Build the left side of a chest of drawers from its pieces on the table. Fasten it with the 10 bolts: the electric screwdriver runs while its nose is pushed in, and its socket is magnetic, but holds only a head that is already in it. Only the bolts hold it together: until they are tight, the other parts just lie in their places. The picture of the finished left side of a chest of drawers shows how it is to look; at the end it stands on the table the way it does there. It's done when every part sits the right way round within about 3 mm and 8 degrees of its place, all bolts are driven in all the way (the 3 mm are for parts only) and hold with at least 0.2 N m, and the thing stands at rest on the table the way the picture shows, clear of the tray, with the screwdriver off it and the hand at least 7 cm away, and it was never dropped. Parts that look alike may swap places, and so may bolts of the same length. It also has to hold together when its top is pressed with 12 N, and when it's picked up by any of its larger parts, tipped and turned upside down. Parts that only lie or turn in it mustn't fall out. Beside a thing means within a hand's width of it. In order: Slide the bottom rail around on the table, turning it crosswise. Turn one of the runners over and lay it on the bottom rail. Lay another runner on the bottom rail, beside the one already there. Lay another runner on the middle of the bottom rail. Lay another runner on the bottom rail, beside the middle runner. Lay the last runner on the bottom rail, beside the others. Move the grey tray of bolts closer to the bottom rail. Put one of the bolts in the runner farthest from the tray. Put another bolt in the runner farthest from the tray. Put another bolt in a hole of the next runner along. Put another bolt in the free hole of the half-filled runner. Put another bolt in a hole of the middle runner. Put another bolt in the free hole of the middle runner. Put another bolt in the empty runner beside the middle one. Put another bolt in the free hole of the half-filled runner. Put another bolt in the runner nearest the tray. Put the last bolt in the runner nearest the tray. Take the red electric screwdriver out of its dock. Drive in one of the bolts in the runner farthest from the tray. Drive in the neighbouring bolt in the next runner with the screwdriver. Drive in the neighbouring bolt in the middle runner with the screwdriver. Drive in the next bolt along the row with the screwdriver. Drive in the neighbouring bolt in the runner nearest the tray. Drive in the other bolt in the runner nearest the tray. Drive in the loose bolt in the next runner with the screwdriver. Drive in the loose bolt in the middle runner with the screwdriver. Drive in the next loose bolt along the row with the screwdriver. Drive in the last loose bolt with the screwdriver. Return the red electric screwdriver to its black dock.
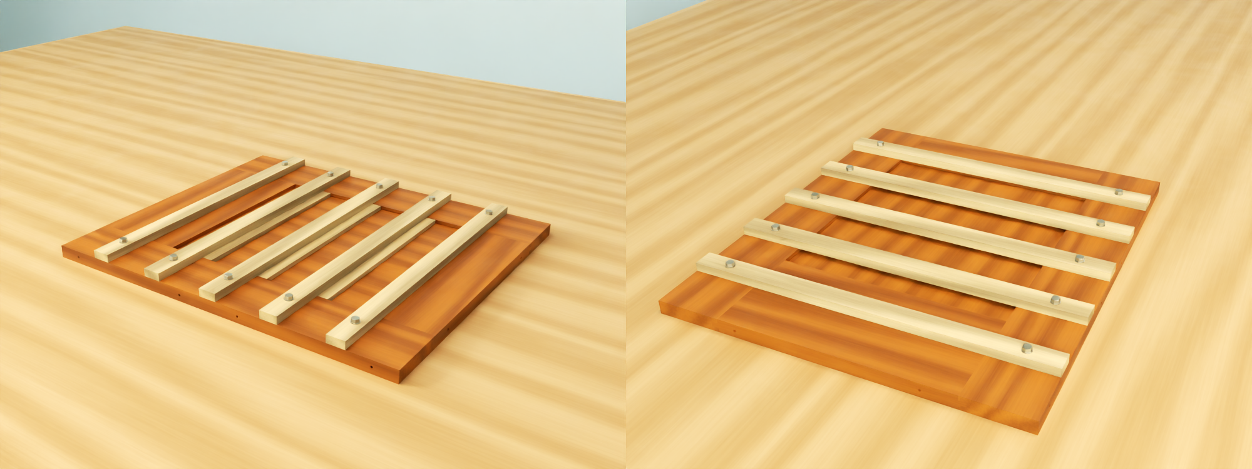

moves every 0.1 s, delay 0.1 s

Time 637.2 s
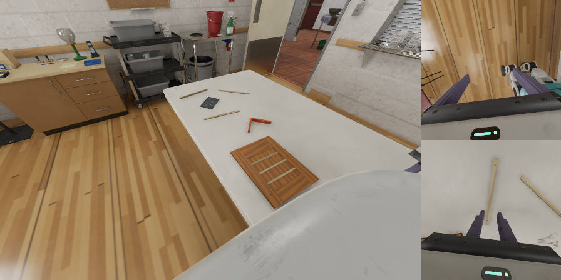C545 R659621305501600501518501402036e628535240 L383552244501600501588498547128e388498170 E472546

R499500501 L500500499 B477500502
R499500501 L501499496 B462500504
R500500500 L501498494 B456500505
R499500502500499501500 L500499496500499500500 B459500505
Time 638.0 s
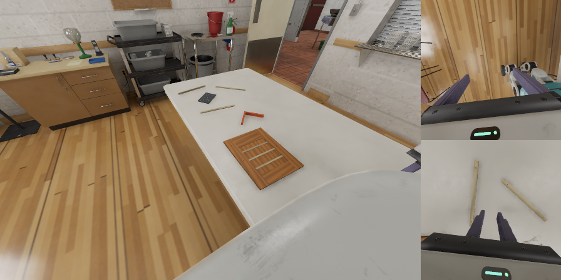C545 R659621306501600501518501402036e628535242 L383551243501600502588498547128e387499170 E472546

hold
R501500499500501500500 L500500500500501500500
L500500500
hold
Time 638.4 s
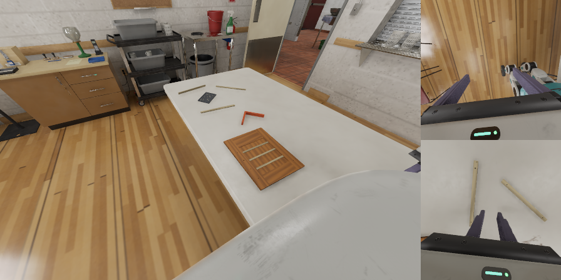C545 R659621305501600501518501402036e628535241 L383552244501600501588498547128e388498170 E472546

hold
hold
hold
hold
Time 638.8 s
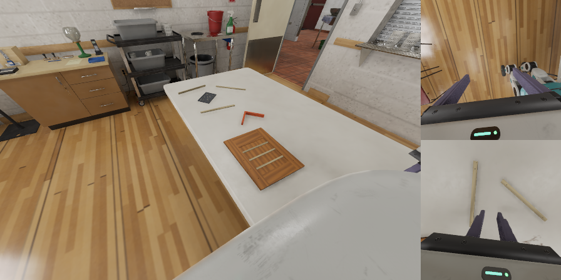C545 R659621305501600501517501402036e628535241 L383552244501600501589498546128e388498170 E472546

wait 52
R500501501
R499506507
R498513516
R497521526
R497527533
